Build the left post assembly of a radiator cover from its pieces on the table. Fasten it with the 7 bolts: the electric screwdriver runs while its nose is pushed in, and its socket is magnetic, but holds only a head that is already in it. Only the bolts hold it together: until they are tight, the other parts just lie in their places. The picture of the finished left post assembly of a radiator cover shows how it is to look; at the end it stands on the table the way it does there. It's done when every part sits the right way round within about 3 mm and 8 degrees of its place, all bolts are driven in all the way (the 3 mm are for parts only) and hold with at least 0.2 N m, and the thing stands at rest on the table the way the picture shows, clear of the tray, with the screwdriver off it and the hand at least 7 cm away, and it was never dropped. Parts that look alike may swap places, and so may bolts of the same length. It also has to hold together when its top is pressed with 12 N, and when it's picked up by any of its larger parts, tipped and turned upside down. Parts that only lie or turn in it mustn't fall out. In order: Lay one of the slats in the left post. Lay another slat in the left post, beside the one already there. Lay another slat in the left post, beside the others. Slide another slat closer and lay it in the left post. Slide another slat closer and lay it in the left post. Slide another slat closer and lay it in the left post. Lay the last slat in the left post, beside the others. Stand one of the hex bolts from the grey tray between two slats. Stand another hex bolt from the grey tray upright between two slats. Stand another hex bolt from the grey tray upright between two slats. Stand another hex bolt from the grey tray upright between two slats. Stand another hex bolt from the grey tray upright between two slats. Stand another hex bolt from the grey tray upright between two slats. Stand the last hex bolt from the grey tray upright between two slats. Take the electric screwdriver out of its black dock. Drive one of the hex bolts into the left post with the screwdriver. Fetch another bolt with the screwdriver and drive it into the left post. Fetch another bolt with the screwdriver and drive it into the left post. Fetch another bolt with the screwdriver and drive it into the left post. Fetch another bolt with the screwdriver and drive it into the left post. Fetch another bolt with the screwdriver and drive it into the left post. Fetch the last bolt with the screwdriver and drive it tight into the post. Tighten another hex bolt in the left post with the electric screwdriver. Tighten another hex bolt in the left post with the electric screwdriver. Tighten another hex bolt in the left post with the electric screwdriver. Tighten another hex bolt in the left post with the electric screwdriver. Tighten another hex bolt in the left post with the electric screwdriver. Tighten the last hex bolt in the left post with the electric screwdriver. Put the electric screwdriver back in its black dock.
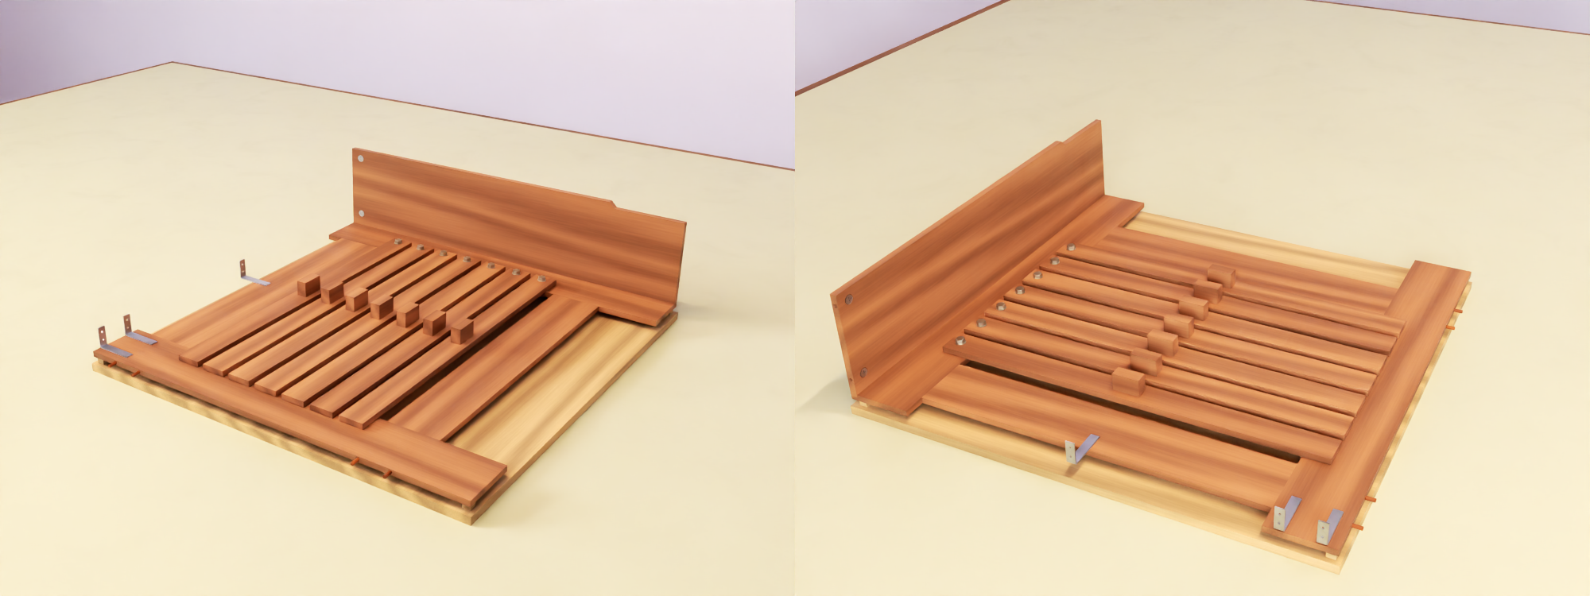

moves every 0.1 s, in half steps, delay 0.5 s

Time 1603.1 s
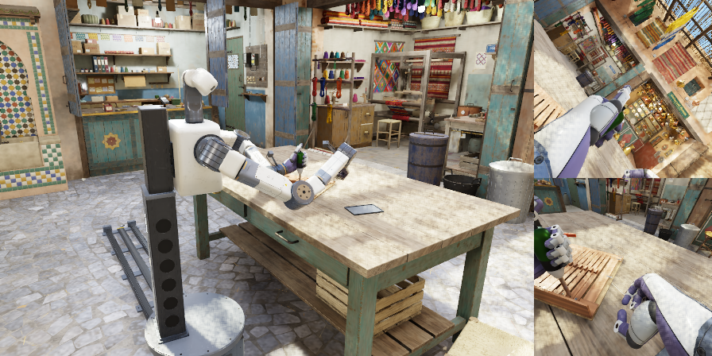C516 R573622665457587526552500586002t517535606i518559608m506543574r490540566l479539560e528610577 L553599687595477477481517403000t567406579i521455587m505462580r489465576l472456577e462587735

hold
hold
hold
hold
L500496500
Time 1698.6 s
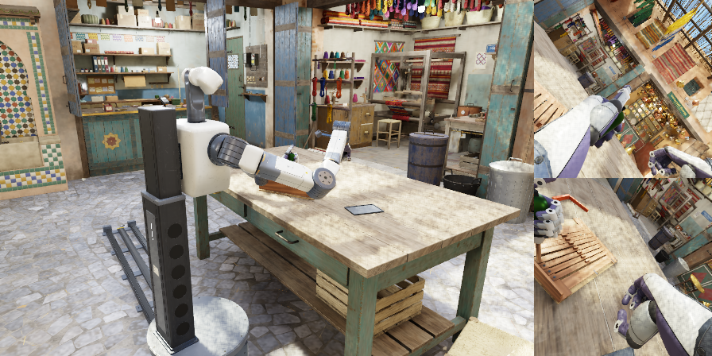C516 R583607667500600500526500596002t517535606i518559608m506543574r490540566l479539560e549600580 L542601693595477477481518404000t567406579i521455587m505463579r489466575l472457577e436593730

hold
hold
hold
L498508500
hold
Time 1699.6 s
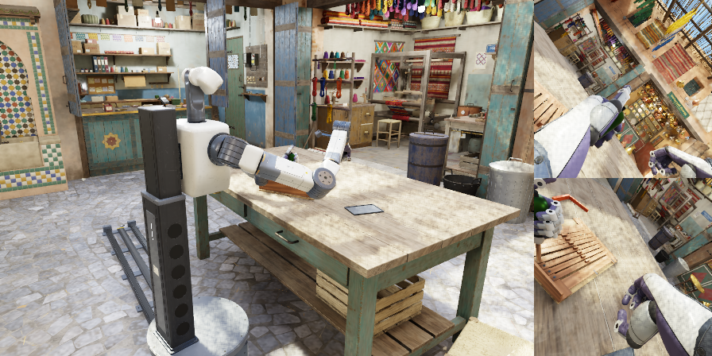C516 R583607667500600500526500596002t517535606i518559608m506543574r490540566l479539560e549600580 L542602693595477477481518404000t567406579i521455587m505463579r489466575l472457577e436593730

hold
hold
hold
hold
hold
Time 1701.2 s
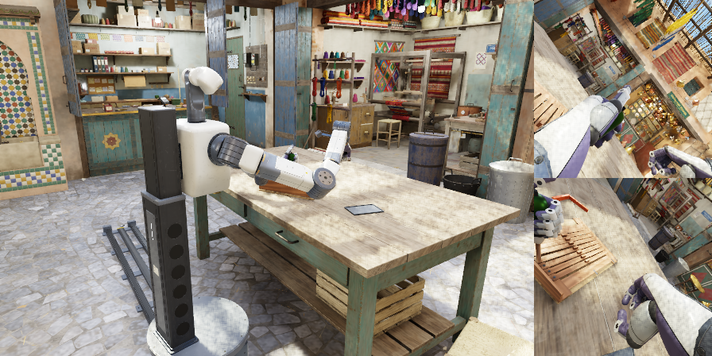C516 R583607667500600500526500596002t517535606i518559608m506543574r490540566l479539560e549600580 L542601693595478477481518404000t567406579i521455587m505463579r489466575l472457577e436593730

hold
hold
hold
hold
hold
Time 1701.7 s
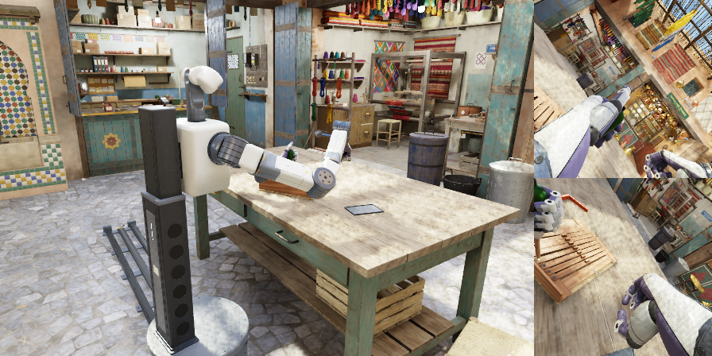C516 R583607667500600500526500596002t517535606i518559608m506543574r490540566l479539560e549599579 L542598693595477477481518404000t567406579i521455587m505463579r489466575l472457577e436591731

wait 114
L500494500
L500478500
L500456500
L500434500e502464510
L500420500
L500422500e500454510
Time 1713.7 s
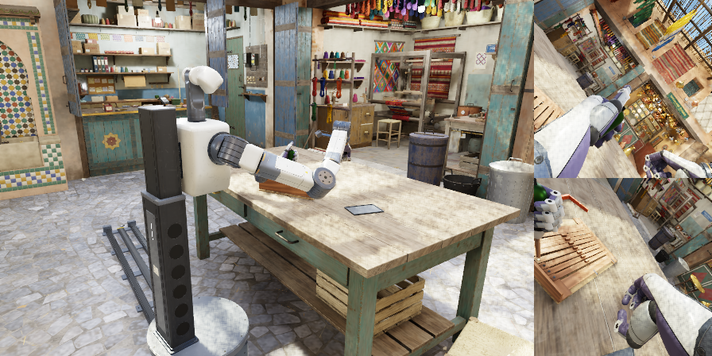C516 R583607667500600500526500596002t517535606i518559608m506543574r490540566l479539560e549599579 L542597693595477477481518404000t567406579i521455587m505463579r489466575l472457577e436591731

L500430500
L500450500
L500466500
L500484498
hold
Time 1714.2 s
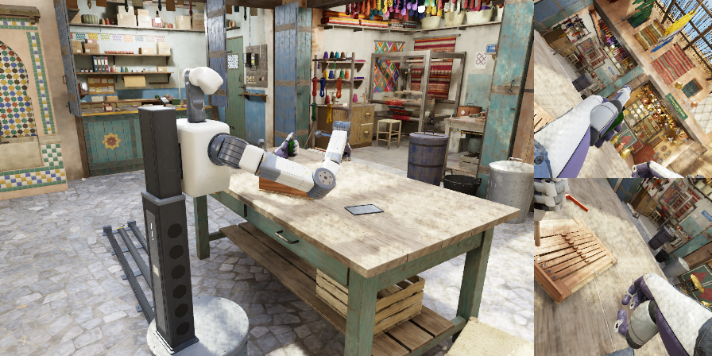C516 R583607667500600500526500596002t517535606i518559608m506543574r490540566l479539560e549600580 L542583693595477477481518404000t567406579i521455587m505463579r489466575l472457577e436585733

hold
hold
L500498500
hold
B501502500
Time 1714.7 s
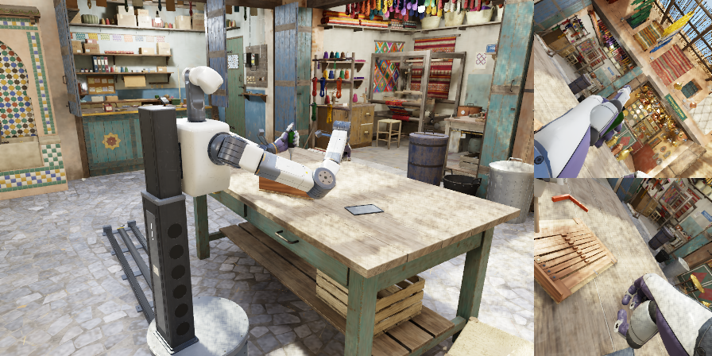C516 R583607667500600500526500596002t517535606i518559608m506543574r490540566l479539560e549599579 L542574693595477477481518404000t567406579i521455587m505463579r489466575l472457577e435579734

B502508501
B502515501
B501514501
hold
hold
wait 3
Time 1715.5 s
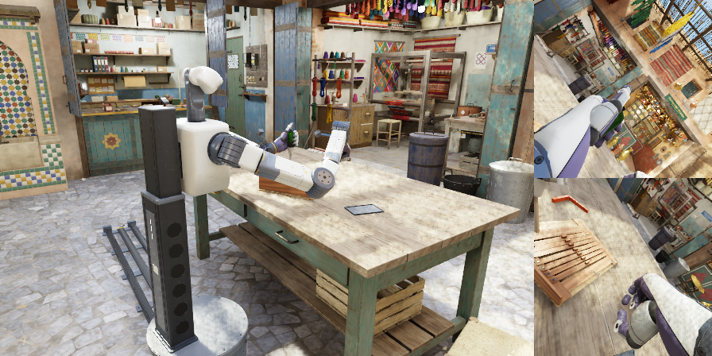C516 R582607670500600500526500596002t517535606i518559608m506543574r490540566l479539560e547599582 L541574696595477477481518404000t567406579i521455587m505463579r489466575l472457577e433579737

hold
hold
hold
hold
hold
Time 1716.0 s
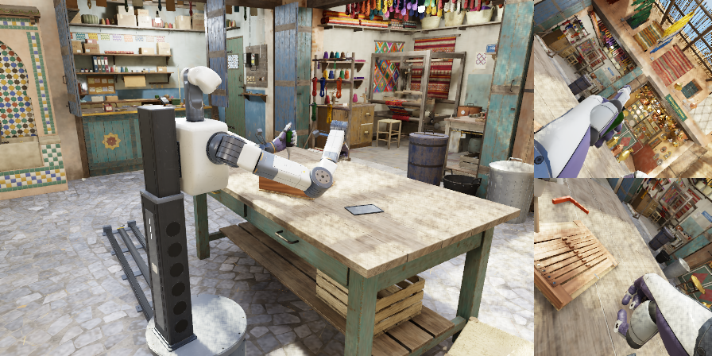C516 R581607671500600500526500596002t517535606i518559608m506543574r490540566l479539560e546599584 L540574697595477477481518404000t567406579i521455587m505463579r489466575l472457577e432579738

hold
hold
hold
hold
hold
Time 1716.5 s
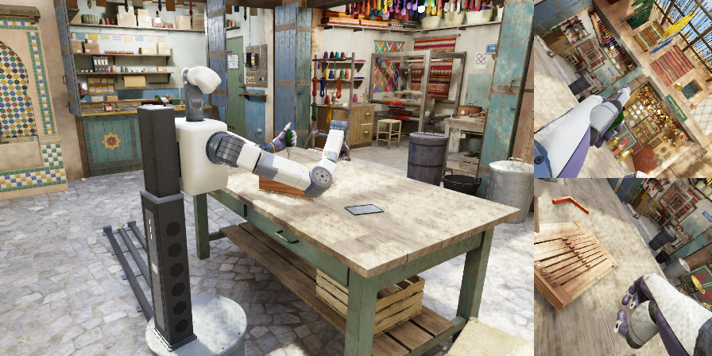C516 R580607672500600500526500597002t517535606i518559608m506543574r490540566l479539560e546599584 L539574697595477477481518403000t567406579i521455587m505463579r489466575l472457577e432579738

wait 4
L502498508
L509500526
L516500549
L523502569e479492511
L528502583
L530502590e482488509
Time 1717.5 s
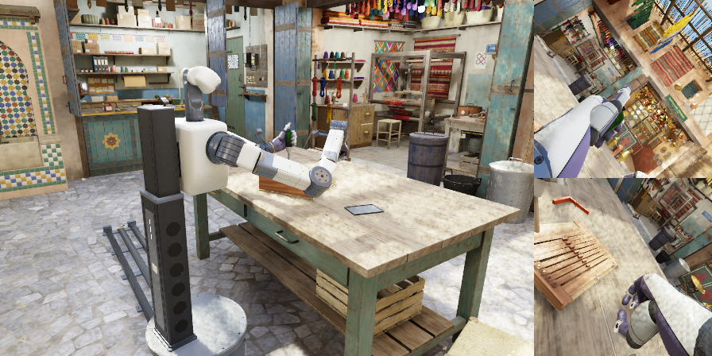C516 R580607672500600500526500597002t517535606i518559608m506543574r490540566l479539560e546599584 L539574698595477477481518403000t567406579i521455587m505463579r489466575l472457577e432579738

L529500596
L530502594
L532506594e498496502
L532512592
L526522577
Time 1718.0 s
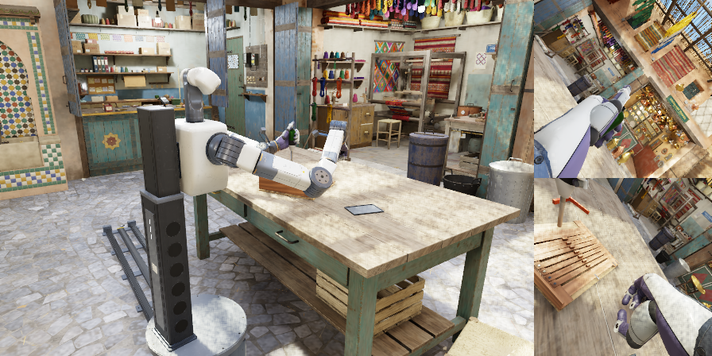C516 R580607672500600500526500597002t517535606i518559608m506543574r490540566l479539560e546600584 L545574713595477477481518404000t567406579i521455587m505463579r489466575l472457577e428578740

L515538553e510516492
L507552526
L504556510
L502560502
L500558500e510526490
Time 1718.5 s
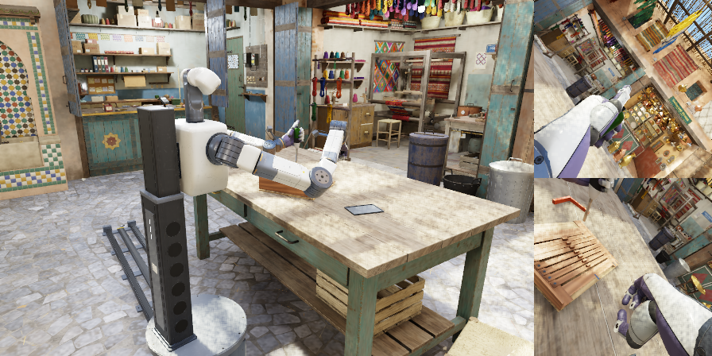C516 R580607672500600500526500597002t517535606i518559608m506543574r490540566l479539560e546600584 L553576737595477477481518404000t567406579i521455587m505463579r489466575l472457577e427577741

L500550500
L500538500
L500524500
hold
hold
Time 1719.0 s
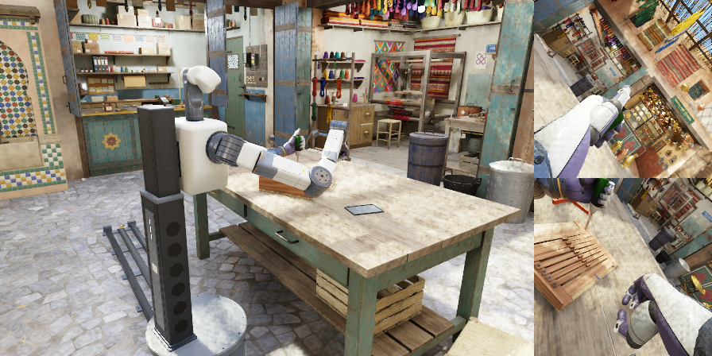C516 R580607672500600500526500597002t517535606i518559608m506543574r490540566l479539560e546599584 L555590743595477477481518404000t567406579i521455587m505463579r489466575l472457577e429584739

L498498498
hold
hold
hold
hold
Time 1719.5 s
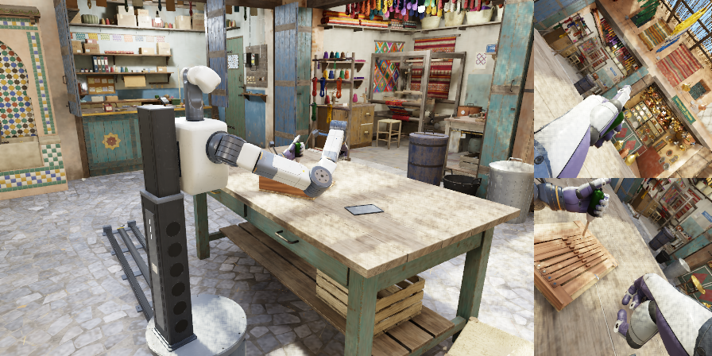C516 R580607672500600500526500597002t517535606i518559608m506543574r490540566l479539560e546599584 L555598743595477477481518404000t567406579i521455587m505463579r489466575l472457577e430588737

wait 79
L500502500
L500508502
L500512502
L500512500
L500510500
L500506500
L500504500
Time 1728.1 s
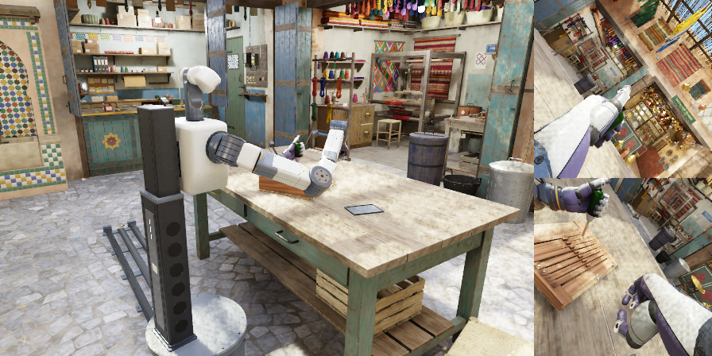C516 R580607672500600500526500597002t517535606i518559608m506543574r490540566l479539560e546599584 L555598743595477477481518403000t567406579i521455587m505463579r489466575l472457577e430588737

hold
hold
hold
hold
hold
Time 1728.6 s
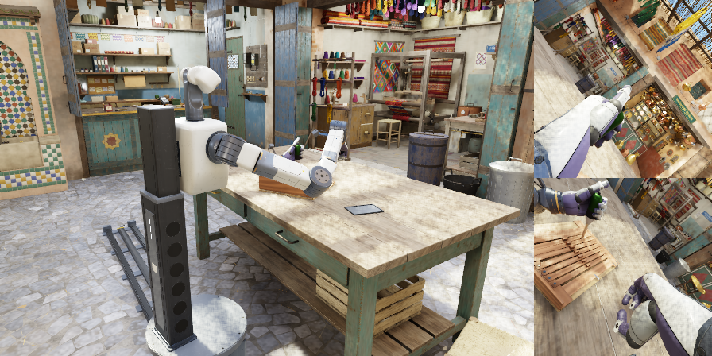C516 R580607672500600500526500597002t517535606i518559608m506543574r490540566l479539560e546599584 L555601743595477477481518403000t567406579i521455587m505463579r489466575l472457577e431590736

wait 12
L500496498
hold
L498496498
hold
hold
hold
hold
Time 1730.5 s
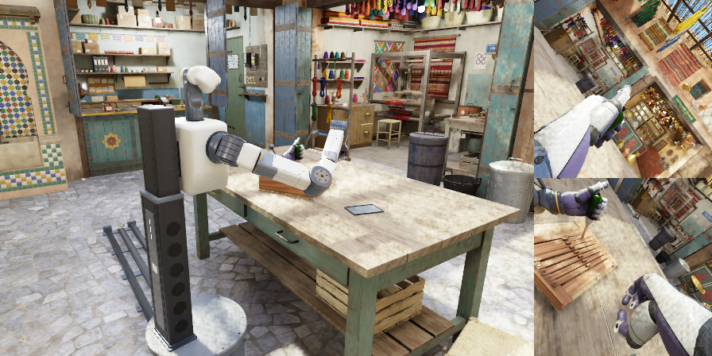C516 R580607672500600500526500597002t517535606i518559608m506543574r490540566l479539560e546599584 L555601743595477477481518403000t567406579i521455587m505463579r489466575l472457577e431590736

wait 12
L500500498
L500506498
L500512498
L502512500
L502514500
L502512500
L500508500
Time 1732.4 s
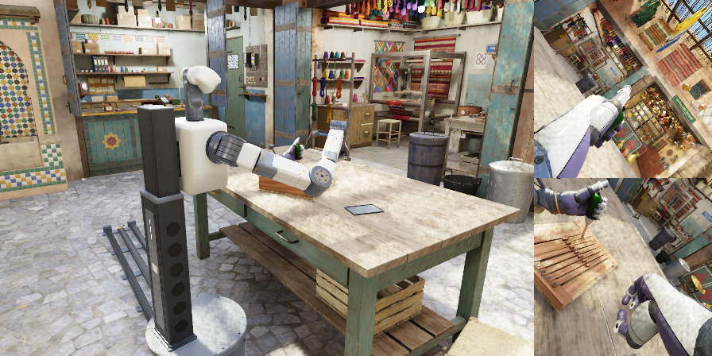C516 R580607672500600500526500597002t517535606i518559608m506543574r490540566l479539560e546599584 L555601743595477477481518403000t567406579i521455587m505463579r489466575l472457577e431590736

L498502500e502496502
L498498502
hold
hold
hold
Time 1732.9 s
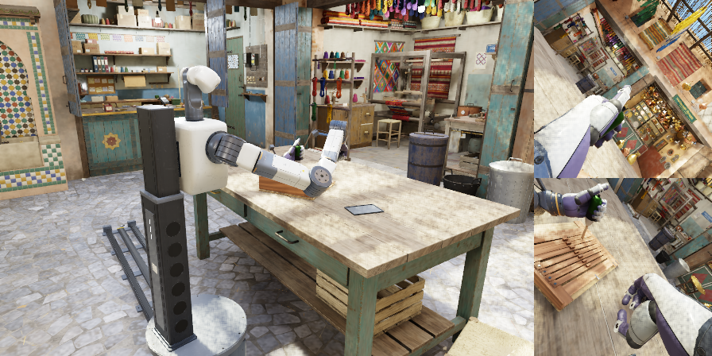C516 R580607672500600500526500597002t517535606i518559608m506543574r490540566l479539560e546599584 L555602742595478477481519404000t567406579i521455587m505463579r489466575l472457577e431591736

hold
hold
hold
hold
hold
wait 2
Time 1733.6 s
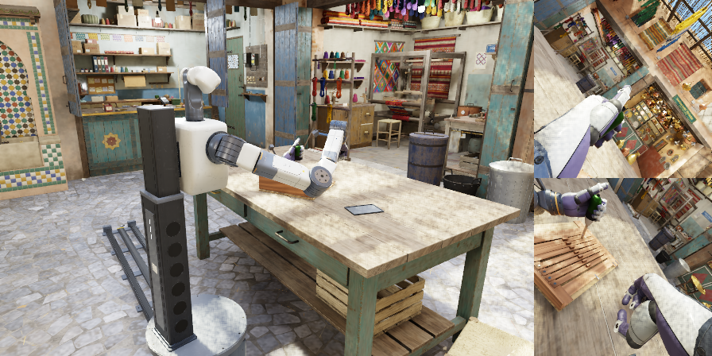C516 R580607672500600500526500597002t517535606i518559608m506543574r490540566l479539560e546599584 L555602743595478477481518404000t567406579i521455587m505463579r489466575l472457577e431590736

L500496500
L500486500
L500472498
L500456498
L496452492e491474512
L484456467
L473468437
L464484412e484496507
L461494404
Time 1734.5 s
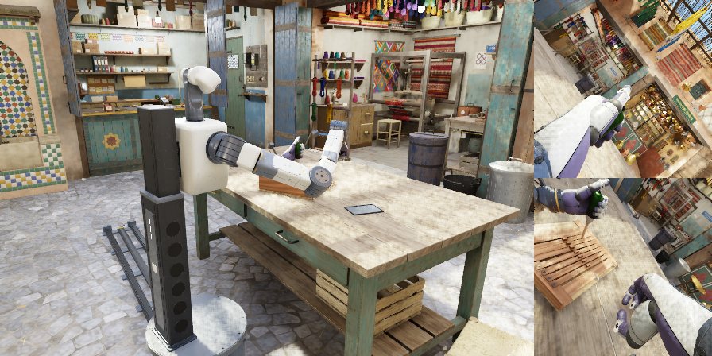C516 R580607672500600500526500597002t517535606i518559608m506543574r490540566l479539560e546599584 L555598742595478477481518403000t567406579i521455587m505463579r489466575l472457577e431589737

L459498396e496508500
L459500394
L459500394e510516492
L463502400
L468510414e519522485
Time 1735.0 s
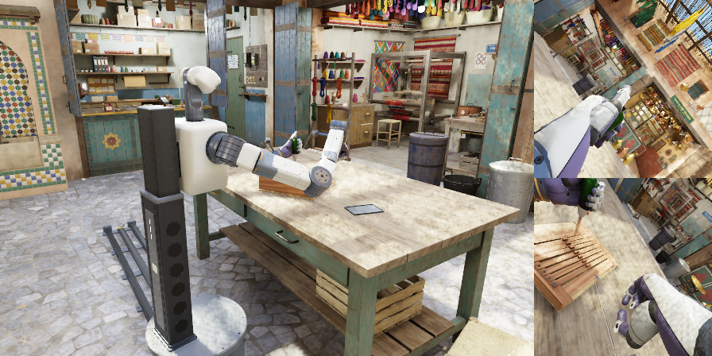C516 R580607672500600500526500597002t517535606i518559608m506543574r490540566l479539560e546599584 L549591729595478477481518403000t567406579i521455587m505463579r489466575l472457577e427586739

L477520435
L488528463
L497528488
L500516500
hold
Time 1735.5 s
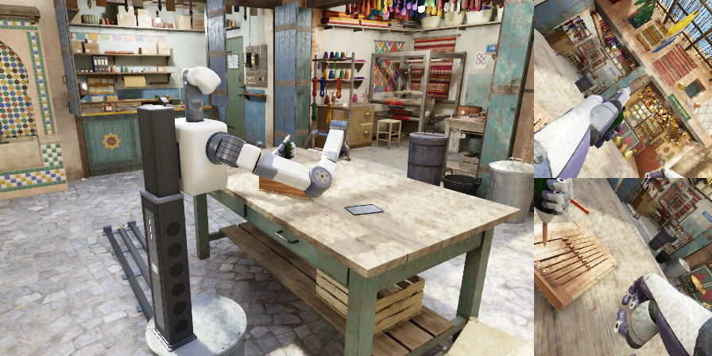C516 R580607672500600500526500597002t517535606i518559608m506543574r490540566l479539560e546600584 L538591703595478478481518403000t567406579i521455587m505463579r489466575l472457577e427589738

hold
L500498498500500500500
hold
hold
hold
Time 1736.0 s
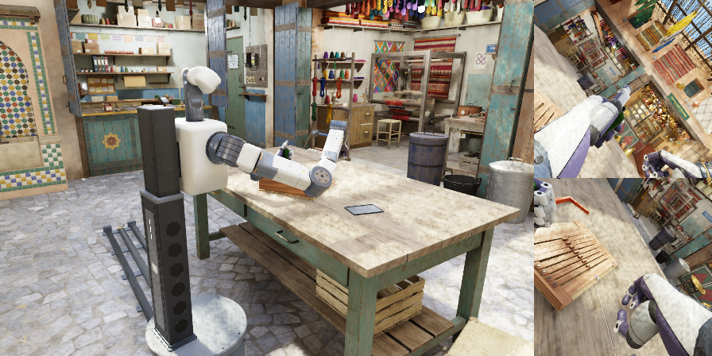C516 R580607672500600500526500597002t517535606i518559608m506543574r490540566l479539560e546599584 L536596697595477477481518403000t567406579i521455587m505463579r489466575l472457577e429595735

hold
hold
L500500500
hold
hold
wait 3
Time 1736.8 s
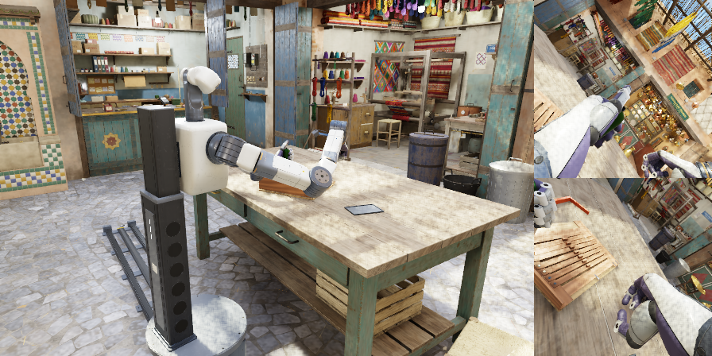C516 R580607672500600500526500597002t517535606i518559608m506543574r490540566l479539560e546599584 L536596697595477477481518403000t567406579i521455587m505463579r489466575l472457577e429595735

hold
hold
hold
hold
hold
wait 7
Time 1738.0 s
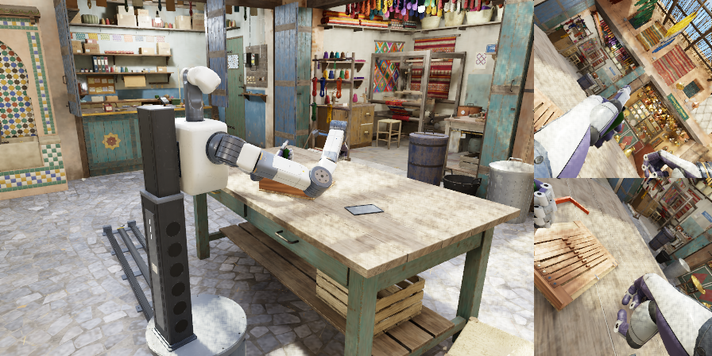C516 R580607672500600500526500597002t517535606i518559608m506543574r490540566l479539560e546599584 L536596697595477477481518403000t567406579i521455587m505463579r489466575l472457577e429595735

hold
hold
hold
hold
hold
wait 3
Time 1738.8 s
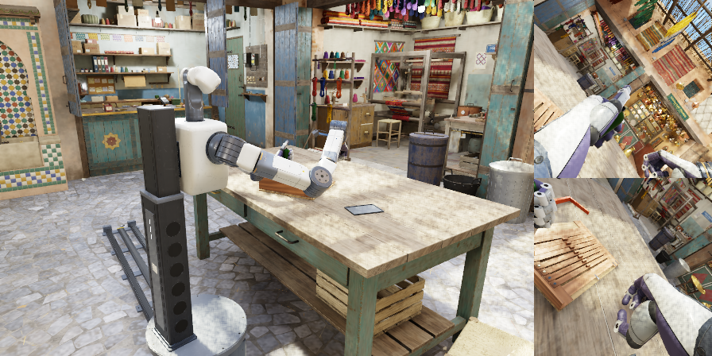C516 R580607672500600500526500597002t517535606i518559608m506543574r490540566l479539560e546599584 L536596697595477477481518403000t567406579i521455587m505463579r489466575l472457577e429595735

hold
hold
hold
hold
hold
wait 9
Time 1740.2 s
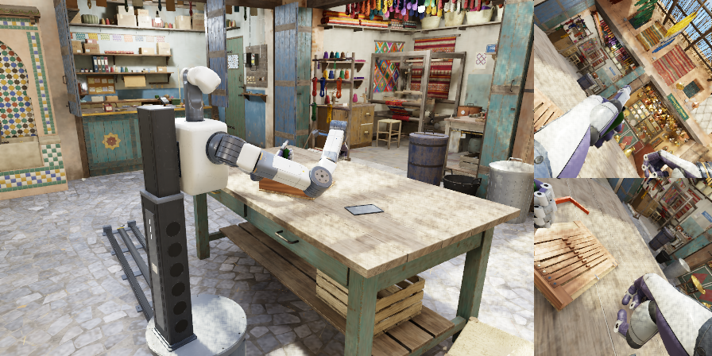C516 R580607672500600500526500597002t517535606i518559608m506543574r490540566l479539560e546599584 L536596697595477477481518403000t567406579i521455587m505463579r489466575l472457577e429595735

hold
hold
hold
hold
hold
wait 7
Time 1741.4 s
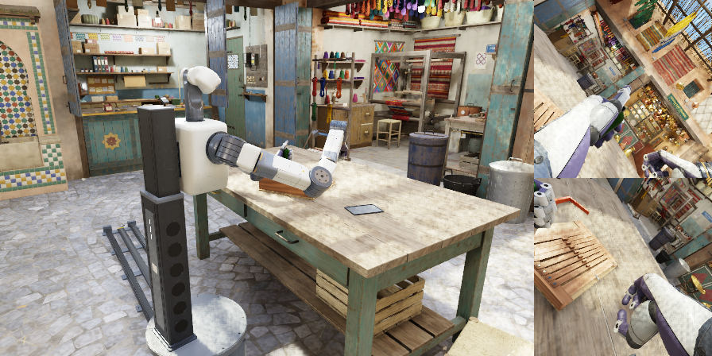C516 R580607672500600500526500597002t517535606i518559608m506543574r490540566l479539560e546599584 L536596697595477477481518403000t567406579i521455587m505463579r489466575l472457577e429595735

hold
hold
hold
hold
hold
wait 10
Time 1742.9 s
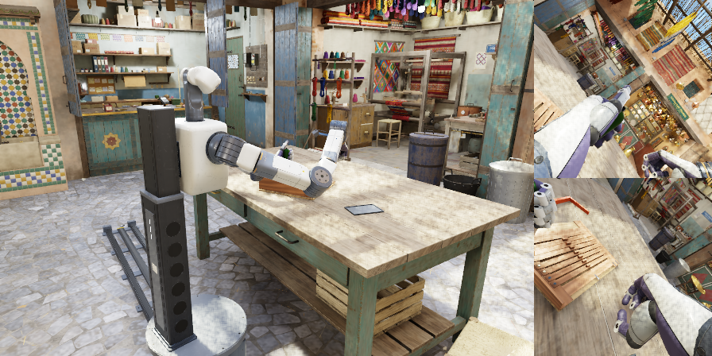C516 R580607672500600500526500597002t517535606i518559608m506543574r490540566l479539560e546599584 L536596697595477477481518403000t567406579i521455587m505463579r489466575l472457577e429595735

hold
hold
hold
hold
hold
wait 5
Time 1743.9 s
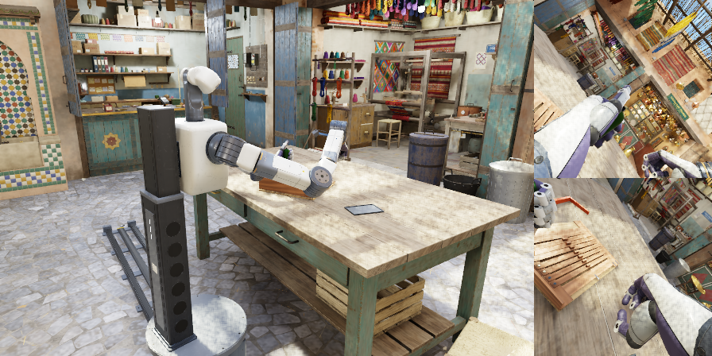C516 R580607672500600500526500597002t517535606i518559608m506543574r490540566l479539560e546599584 L536596697595477477481518403000t567406579i521455587m505463579r489466575l472457577e429595735

hold
hold
hold
hold
hold
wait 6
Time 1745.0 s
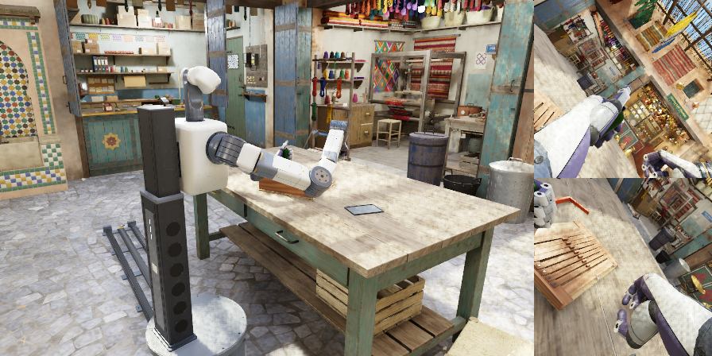C516 R580607672500600500526500597002t517535606i518559608m506543574r490540566l479539560e546599584 L536596697595477477481518403000t567406579i521455587m505463579r489466575l472457577e429595735

hold
hold
hold
hold
hold
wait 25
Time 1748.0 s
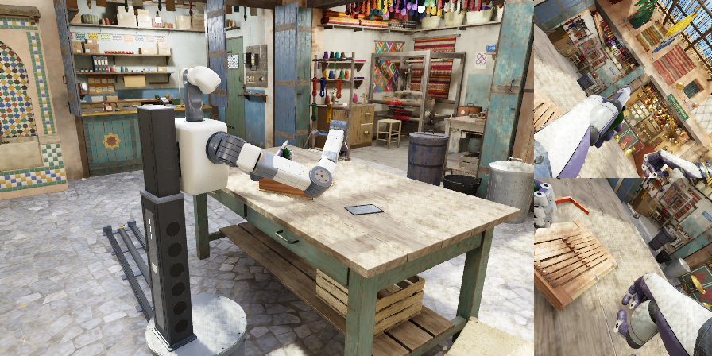C516 R580607672500600500526500597002t517535606i518559608m506543574r490540566l479539560e546599584 L536596697595477477481518403000t567406579i521455587m505463579r489466575l472457577e429595735

hold
hold
hold
hold
hold
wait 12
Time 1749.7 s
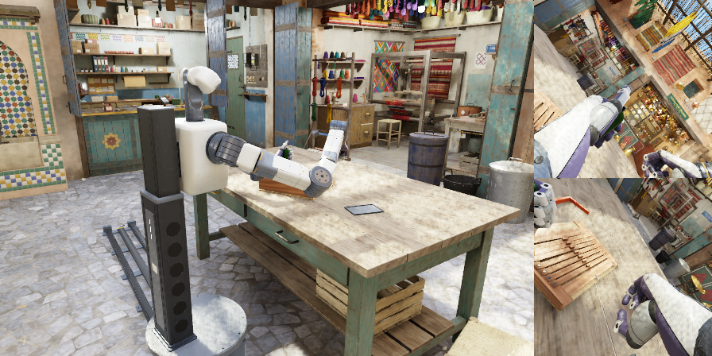C516 R580607672500600500526500597002t517535606i518559608m506543574r490540566l479539560e546599584 L536596697595477477481518403000t567406579i521455587m505463579r489466575l472457577e429595735

hold
hold
hold
hold
hold
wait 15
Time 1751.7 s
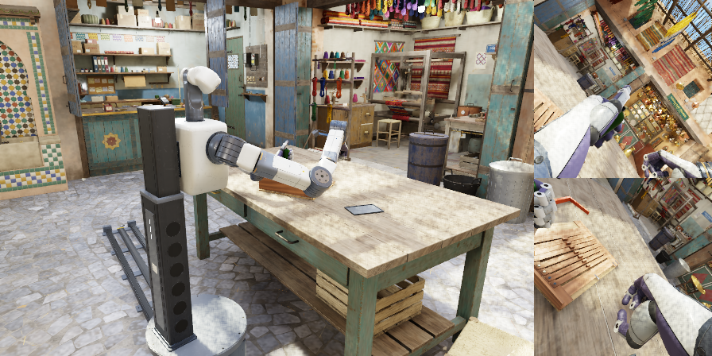C516 R580607672500600500526500597002t517535606i518559608m506543574r490540566l479539560e546599584 L536596697595477477481518403000t567406579i521455587m505463579r489466575l472457577e429595735

hold
hold
hold
hold
hold
hold
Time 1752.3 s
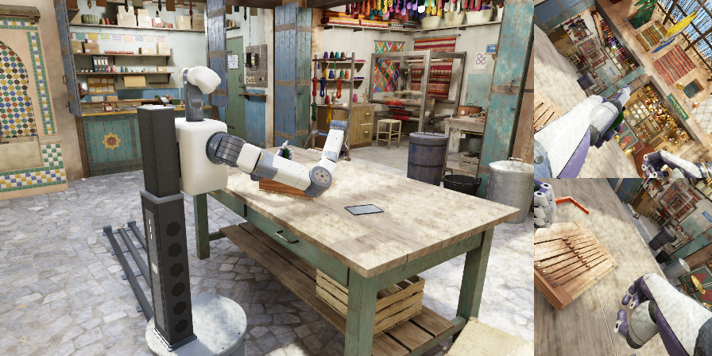C516 R580607672500600500526500597002t517535606i518559608m506543574r490540566l479539560e546599584 L536596697595477477481518403000t567406579i521455587m505463579r489466575l472457577e429595735

hold
hold
hold
hold
hold
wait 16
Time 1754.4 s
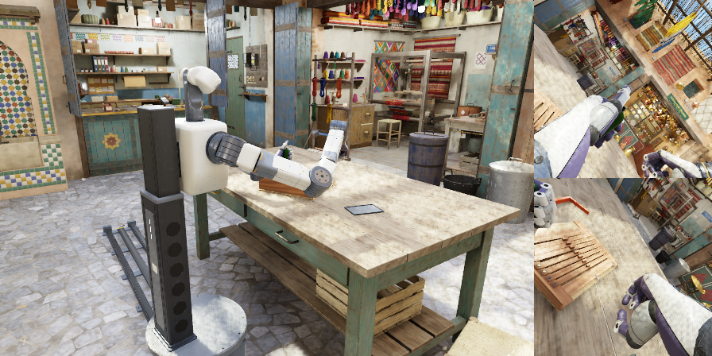C516 R580607672500600500526500597002t517535606i518559608m506543574r490540566l479539560e546599584 L536596697595477477481518403000t567406579i521455587m505463579r489466575l472457577e429595735

hold
hold
hold
hold
hold
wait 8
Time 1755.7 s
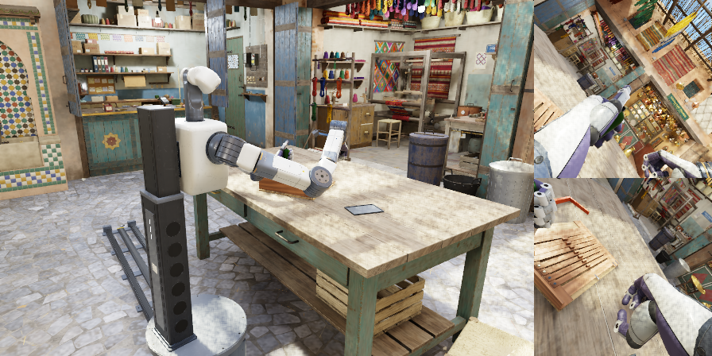C516 R580607672500600500526500597002t517535606i518559608m506543574r490540566l479539560e546599584 L536596697595477477481518403000t567406579i521455587m505463579r489466575l472457577e429595735

hold
hold
hold
hold
hold
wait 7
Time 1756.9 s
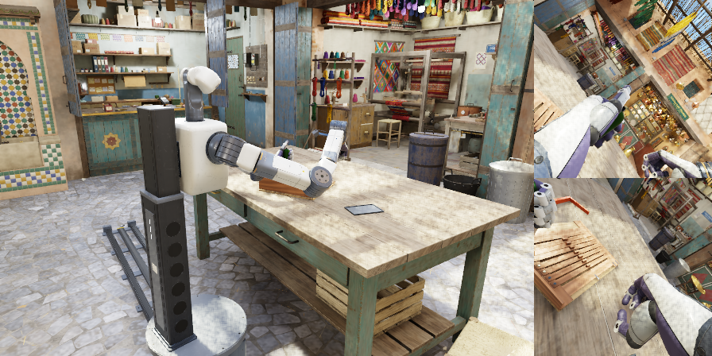C516 R580607672500600500526500597002t517535606i518559608m506543574r490540566l479539560e546599584 L536596697595477477481518403000t567406579i521455587m505463579r489466575l472457577e429595735

hold
hold
hold
hold
hold
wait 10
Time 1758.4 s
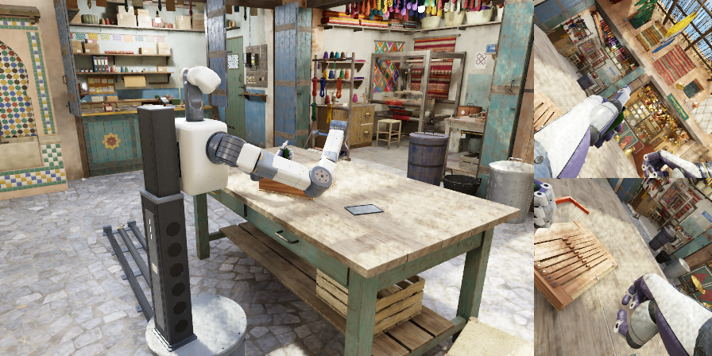C516 R580607672500600500526500597002t517535606i518559608m506543574r490540566l479539560e546599584 L536596697595477477481518403000t567406579i521455587m505463579r489466575l472457577e429595735

hold
hold
hold
hold
hold
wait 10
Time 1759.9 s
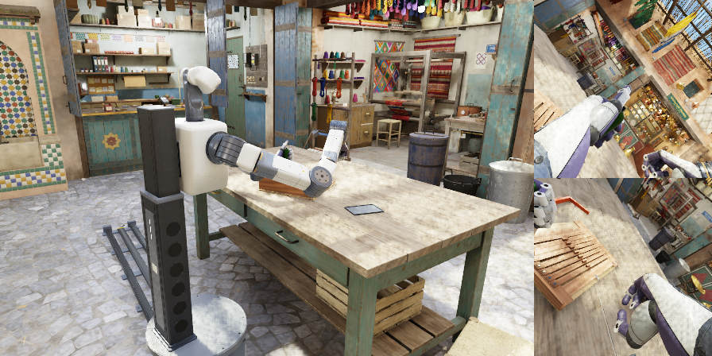C516 R580607672500600500526500597002t517535606i518559608m506543574r490540566l479539560e546599584 L536596697595477477481518403000t567406579i521455587m505463579r489466575l472457577e429595735

hold
hold
hold
hold
hold
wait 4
